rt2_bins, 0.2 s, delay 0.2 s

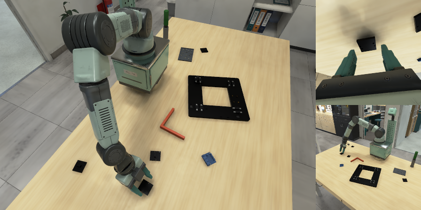R 271 -536 49, 45 -5 -89, 10 100 0, 60. Camera 394 -654 743, -26 55 -79, 91 42 -1

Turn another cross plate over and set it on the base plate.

0 128 128 123 128 109 129 92
